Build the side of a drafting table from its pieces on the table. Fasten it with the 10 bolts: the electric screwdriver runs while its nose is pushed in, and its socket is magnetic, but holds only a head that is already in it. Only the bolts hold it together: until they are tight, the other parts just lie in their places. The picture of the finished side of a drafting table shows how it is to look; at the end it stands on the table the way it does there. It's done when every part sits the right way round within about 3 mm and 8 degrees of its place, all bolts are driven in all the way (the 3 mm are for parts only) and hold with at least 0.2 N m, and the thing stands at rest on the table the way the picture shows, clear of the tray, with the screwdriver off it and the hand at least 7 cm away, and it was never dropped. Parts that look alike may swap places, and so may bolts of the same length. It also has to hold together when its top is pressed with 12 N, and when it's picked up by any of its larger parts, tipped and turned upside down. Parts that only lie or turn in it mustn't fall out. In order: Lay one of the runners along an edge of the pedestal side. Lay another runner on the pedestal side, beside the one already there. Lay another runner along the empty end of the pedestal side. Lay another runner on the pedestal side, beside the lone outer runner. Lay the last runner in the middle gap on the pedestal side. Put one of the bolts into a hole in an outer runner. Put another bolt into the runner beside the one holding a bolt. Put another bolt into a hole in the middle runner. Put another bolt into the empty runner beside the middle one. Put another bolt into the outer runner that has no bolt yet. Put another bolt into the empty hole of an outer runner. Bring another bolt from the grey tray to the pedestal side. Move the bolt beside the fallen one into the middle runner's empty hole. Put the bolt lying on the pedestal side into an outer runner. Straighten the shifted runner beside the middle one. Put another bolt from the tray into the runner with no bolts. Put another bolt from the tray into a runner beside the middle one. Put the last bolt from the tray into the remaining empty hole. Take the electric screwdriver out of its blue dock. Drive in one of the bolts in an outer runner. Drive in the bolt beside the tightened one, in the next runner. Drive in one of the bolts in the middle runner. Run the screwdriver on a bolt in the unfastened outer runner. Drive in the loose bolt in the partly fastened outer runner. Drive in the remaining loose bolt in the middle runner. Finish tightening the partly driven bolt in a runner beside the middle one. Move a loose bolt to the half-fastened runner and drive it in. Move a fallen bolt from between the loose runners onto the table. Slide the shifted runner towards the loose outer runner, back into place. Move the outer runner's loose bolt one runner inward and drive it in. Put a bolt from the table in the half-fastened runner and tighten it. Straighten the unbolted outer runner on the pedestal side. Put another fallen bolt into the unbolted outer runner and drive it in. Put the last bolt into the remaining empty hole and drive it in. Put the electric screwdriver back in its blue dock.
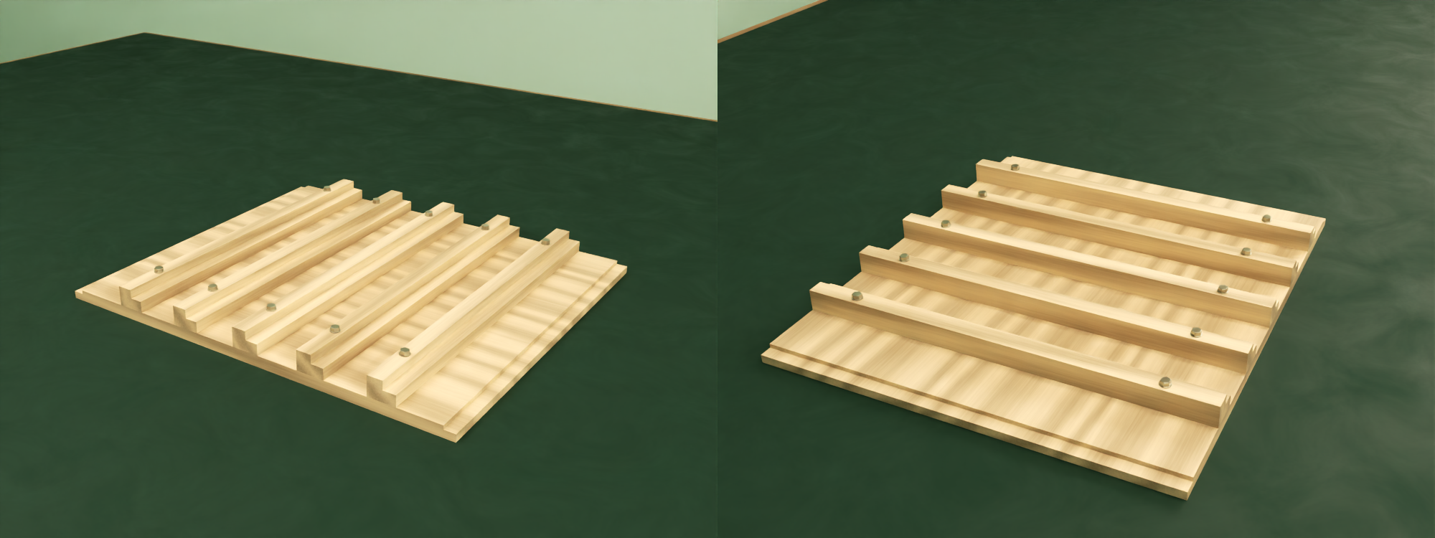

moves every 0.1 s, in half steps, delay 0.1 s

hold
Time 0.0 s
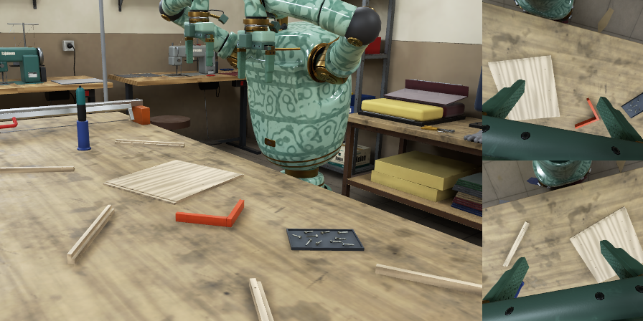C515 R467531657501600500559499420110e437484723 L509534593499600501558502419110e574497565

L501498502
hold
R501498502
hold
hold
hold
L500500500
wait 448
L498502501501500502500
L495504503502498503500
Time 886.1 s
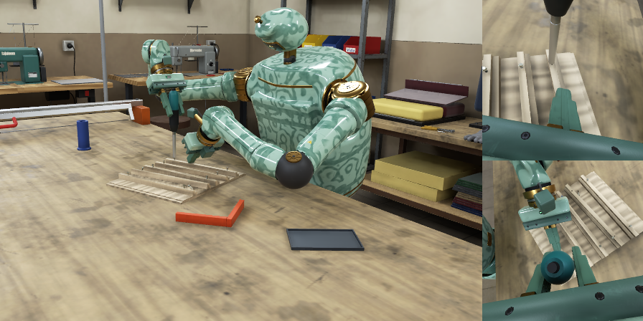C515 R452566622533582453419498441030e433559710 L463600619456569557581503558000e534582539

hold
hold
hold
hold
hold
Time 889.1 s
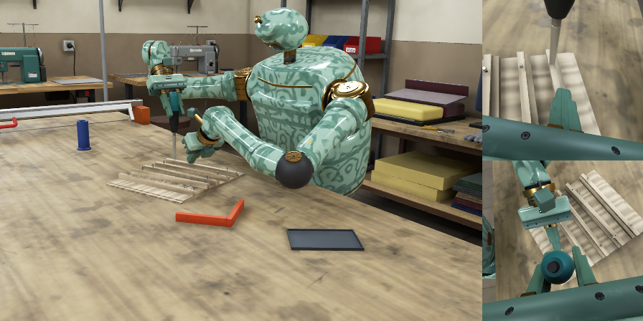C515 R452567623533582453419499441030e433557712 L463600619456569557581503558000e534582539

hold
hold
hold
hold
hold
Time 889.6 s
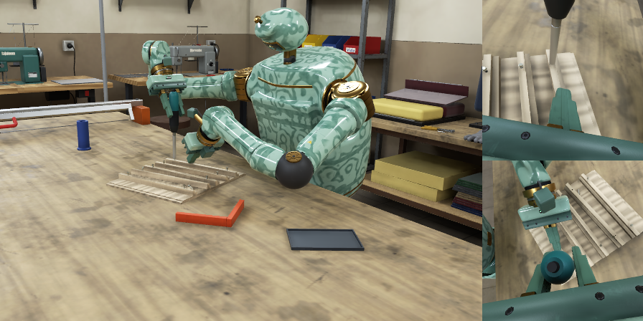C515 R452567623533582453419499441030e433557712 L463600619456569557581503558000e534582539

hold
hold
hold
hold
hold
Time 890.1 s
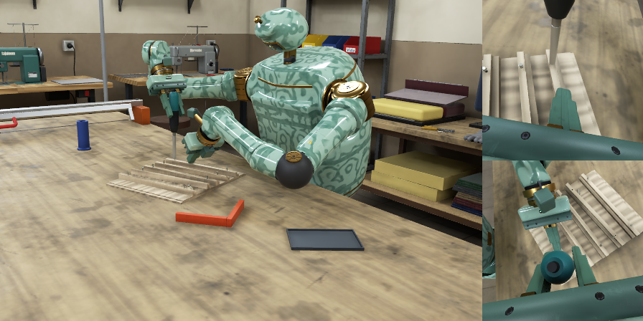C515 R452567623533582453419499441030e433557712 L463600619456569557581503558000e534582539

hold
hold
hold
hold
hold
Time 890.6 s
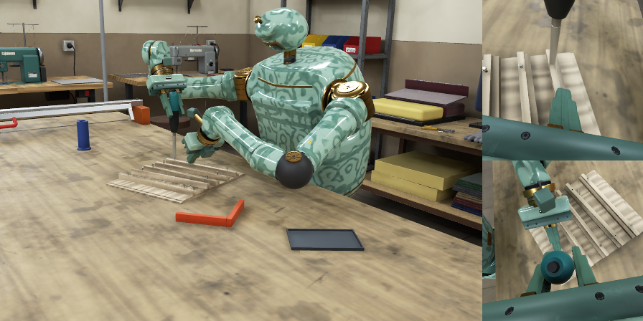C515 R452567623533582453419499441030e433557712 L463600619456569557581503558000e534582539

hold
hold
hold
hold
hold
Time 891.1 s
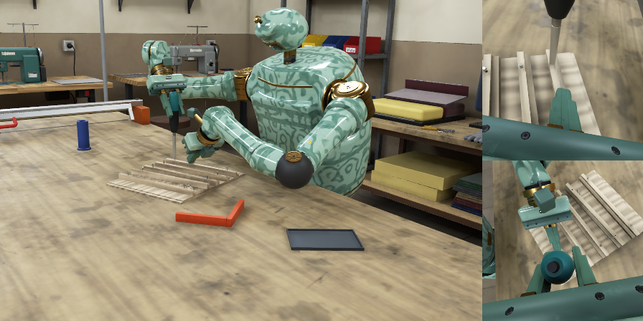C515 R452567623533582453419499441030e433557712 L463600619456569557581503558000e534582539

hold
hold
hold
hold
hold
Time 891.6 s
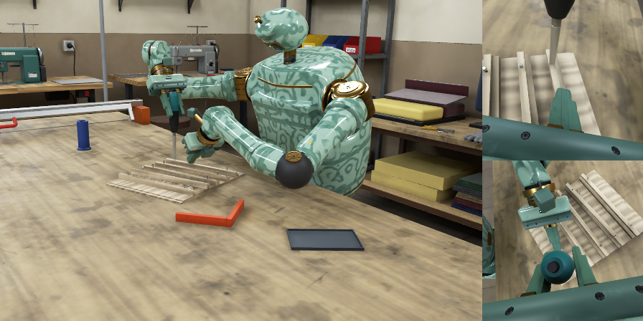C515 R452567623533582453419499441030e433557712 L463600619456569557581503558000e534582539

hold
hold
hold
hold
hold
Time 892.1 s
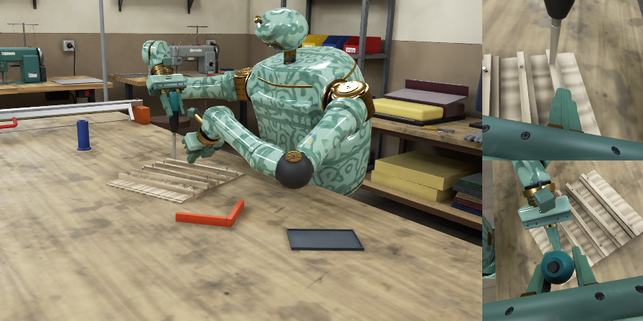C515 R452567623533582453419499441030e433557712 L463600619456569557581503558000e534582539

hold
hold
hold
hold
hold
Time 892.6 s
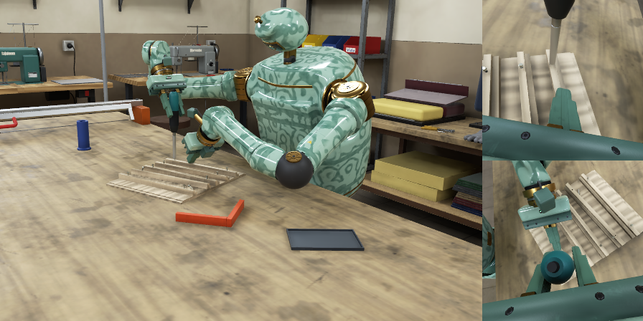C515 R452567623533582453419499441030e433557712 L463600619456569557581503558000e534582539

hold
hold
hold
hold
hold
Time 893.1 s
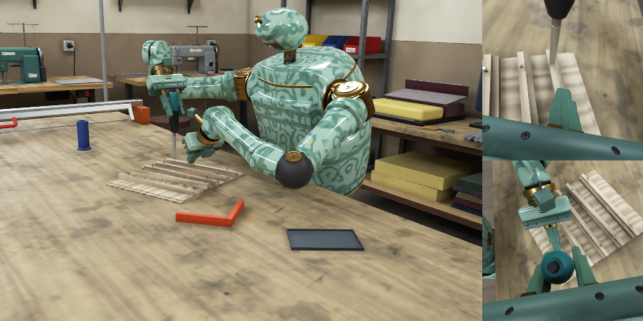C515 R452567623533582453419499441030e433557712 L463600619456569557581503558000e534582539

hold
hold
hold
hold
hold
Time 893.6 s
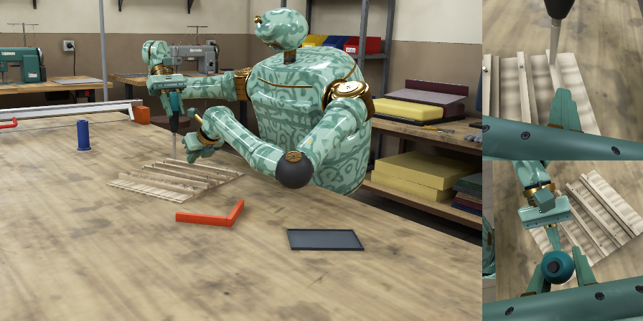C515 R452567623533582453419499441030e433557712 L463600619456569557581503558000e534582539

hold
hold
hold
hold
hold
hold
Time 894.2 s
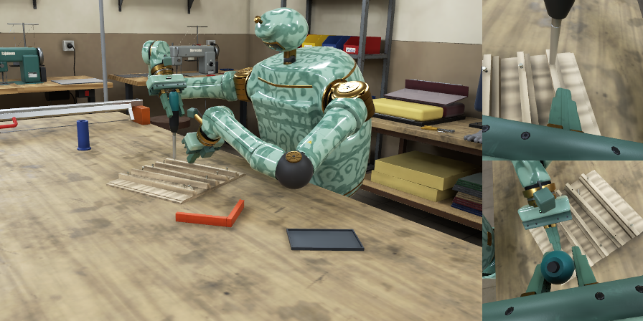C515 R452567623533582453419499441030e433557712 L463600619456569557581503558000e534582539

hold
hold
hold
hold
hold
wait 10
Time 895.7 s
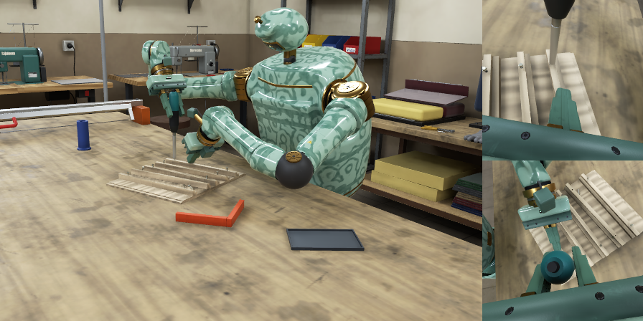C515 R452567623533582453419499441030e433557712 L463600619456569557581503558000e534582539

hold
hold
hold
hold
hold
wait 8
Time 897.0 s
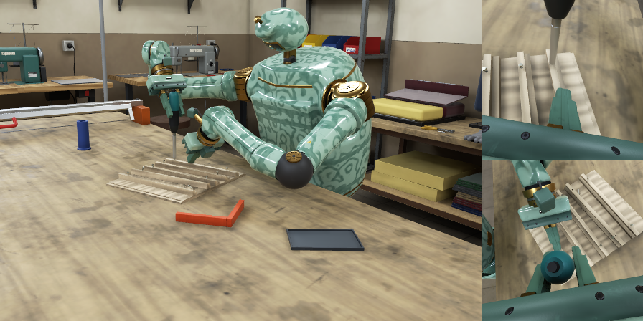C515 R452567623533582453419499441030e433557712 L463600619456569557581503558000e534582539

R499506498
hold
hold
R498506501
hold
hold
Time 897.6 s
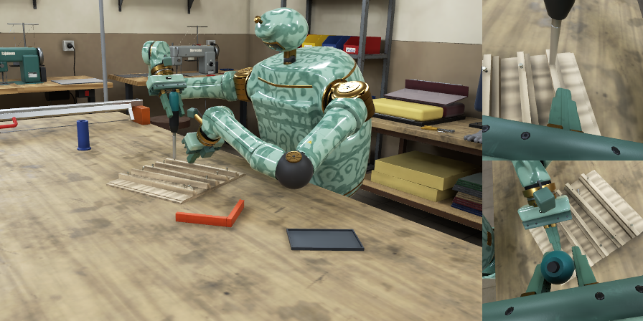C515 R452567623533582453419499441030e433557712 L463600619456569557581503558000e534582539

R499508498
hold
R499506498
hold
hold
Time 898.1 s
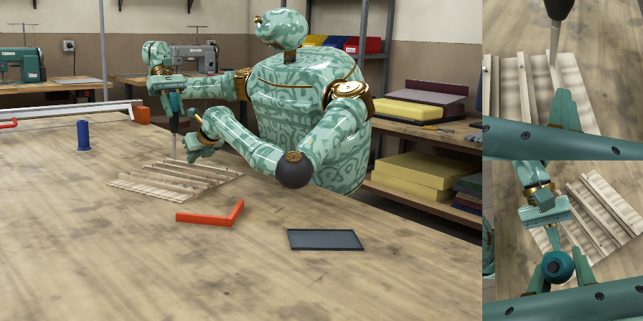C515 R452568623533582453419499441030e433557712 L463600619456569557581503558000e534582539

hold
R499508498
hold
hold
hold
